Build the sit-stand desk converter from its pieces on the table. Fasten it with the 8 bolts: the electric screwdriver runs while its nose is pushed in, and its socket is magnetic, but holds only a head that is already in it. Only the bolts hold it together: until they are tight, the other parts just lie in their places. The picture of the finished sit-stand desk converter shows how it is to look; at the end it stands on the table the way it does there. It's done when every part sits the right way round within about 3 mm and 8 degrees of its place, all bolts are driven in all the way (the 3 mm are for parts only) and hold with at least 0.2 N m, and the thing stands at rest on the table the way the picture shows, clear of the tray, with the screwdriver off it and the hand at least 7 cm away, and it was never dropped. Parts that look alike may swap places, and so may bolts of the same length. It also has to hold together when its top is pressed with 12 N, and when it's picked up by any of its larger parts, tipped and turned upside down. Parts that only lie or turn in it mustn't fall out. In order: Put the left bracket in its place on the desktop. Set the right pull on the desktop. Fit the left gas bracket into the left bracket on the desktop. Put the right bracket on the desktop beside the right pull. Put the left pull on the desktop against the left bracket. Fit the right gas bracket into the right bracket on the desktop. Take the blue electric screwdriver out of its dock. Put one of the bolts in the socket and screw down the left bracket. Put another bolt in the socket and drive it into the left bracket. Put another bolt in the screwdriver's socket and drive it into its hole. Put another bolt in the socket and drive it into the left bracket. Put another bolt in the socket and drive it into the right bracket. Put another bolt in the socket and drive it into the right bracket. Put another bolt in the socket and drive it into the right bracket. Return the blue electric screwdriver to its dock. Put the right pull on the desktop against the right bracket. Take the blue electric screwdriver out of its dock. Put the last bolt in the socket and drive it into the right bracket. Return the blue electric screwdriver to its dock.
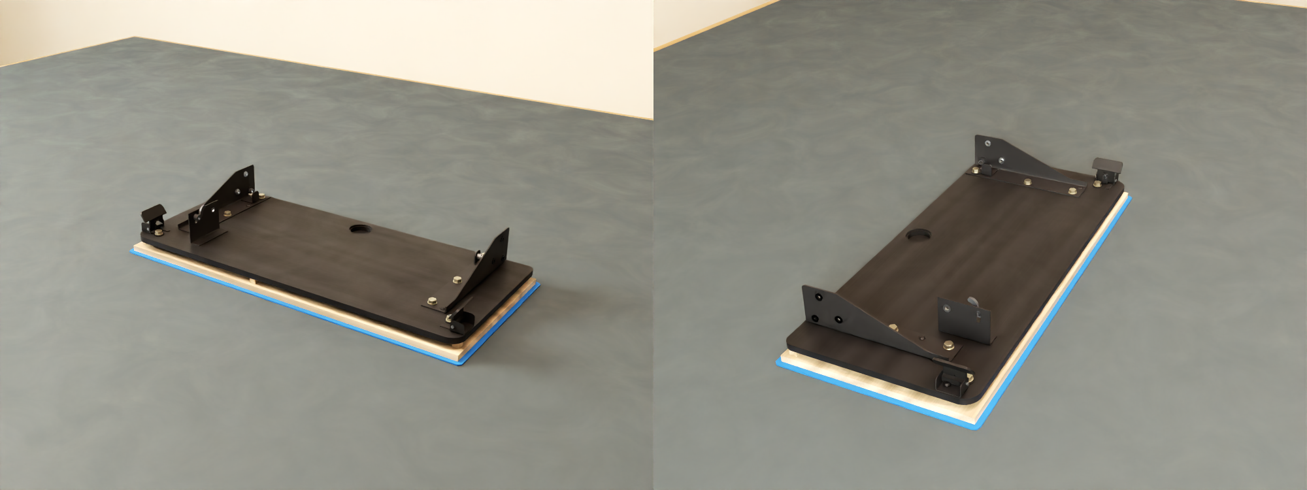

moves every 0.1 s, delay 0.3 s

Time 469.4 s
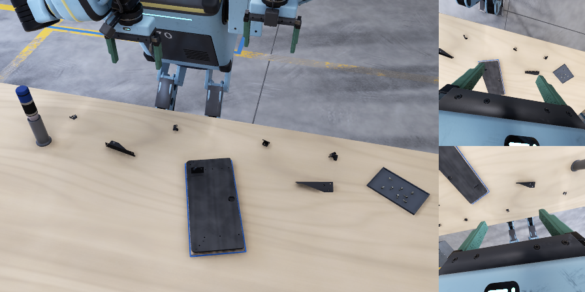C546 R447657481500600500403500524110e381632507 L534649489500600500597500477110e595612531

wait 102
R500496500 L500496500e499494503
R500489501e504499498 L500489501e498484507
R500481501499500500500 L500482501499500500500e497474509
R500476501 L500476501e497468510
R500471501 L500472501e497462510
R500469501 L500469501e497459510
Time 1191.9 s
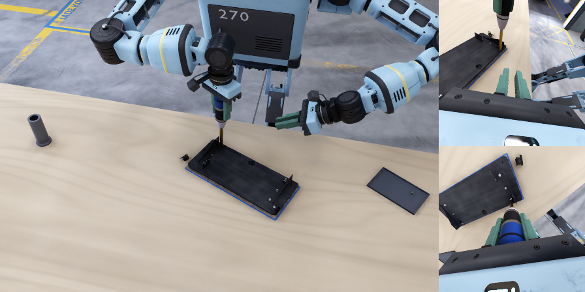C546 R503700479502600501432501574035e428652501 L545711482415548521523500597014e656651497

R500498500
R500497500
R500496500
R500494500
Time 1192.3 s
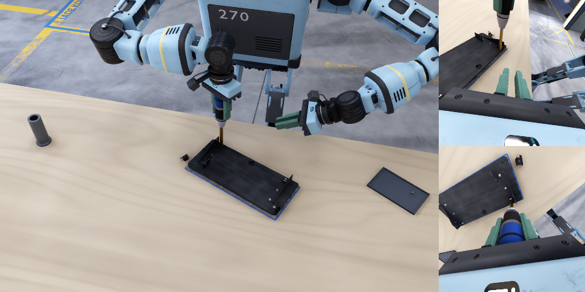C546 R503699479502600501432501574035e428652501 L545711482415548521523500597014e656651497

R500494500
R500496500
hold
R500498500
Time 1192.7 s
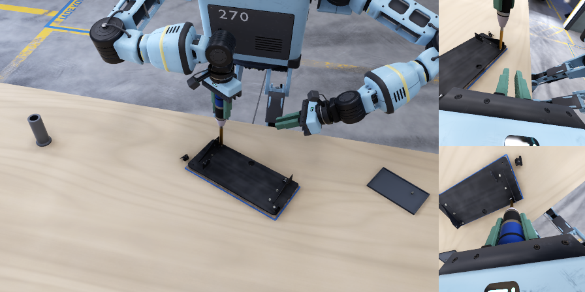C546 R503698479501600501432500574035e428651501 L544710482415548521523500597014e656651497

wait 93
R500496500
R500492500
R500486500
R500480500
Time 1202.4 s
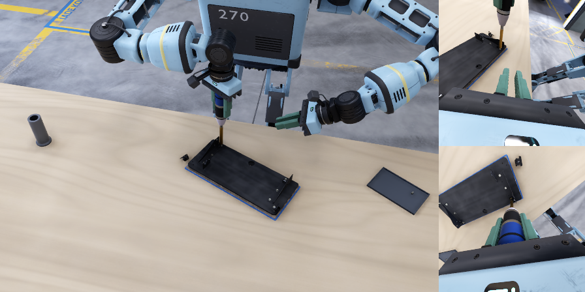C546 R503697479501600501432500574035e428651501 L544711482415548521523500597014e656651497

R500481500
R499486500499500499500
R499492500e498492500
R500496500500500500500
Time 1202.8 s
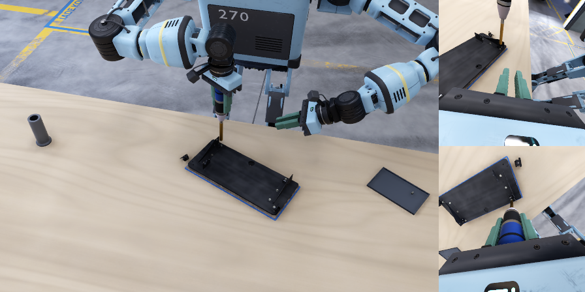C546 R503692479501600501432500574035e428648500 L544711482415548521523500597014e656651497

hold
hold
hold
hold
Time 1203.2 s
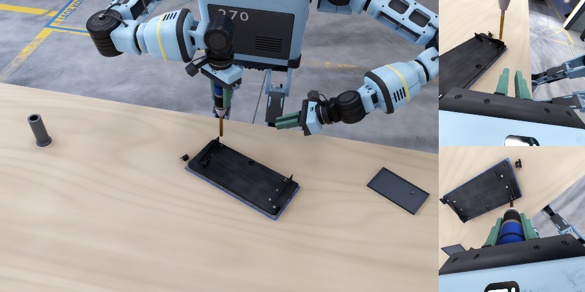C546 R502688479502600500432501574035e428645500 L544711482415548521523500597014e656651497

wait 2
R499499500
R496499501
R491498501
R483496501
R474494502
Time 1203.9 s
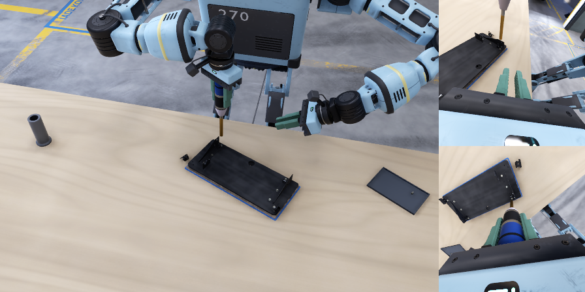C546 R502688479502600500432501574035e428645500 L544711482415548521523500597014e656651497

R465493502
R457493502
R453493503
R452494504
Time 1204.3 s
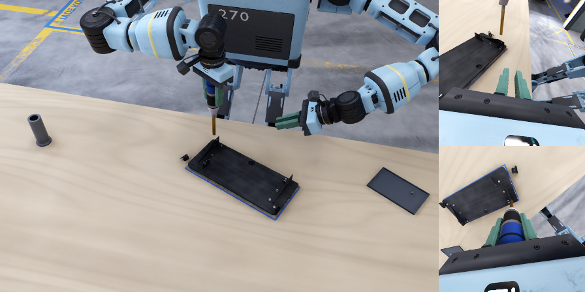C546 R495687480502600500432501574035e421644503 L545711482415548521523500597014e656651497

R452494503
R451495502
R450495502
R451494502
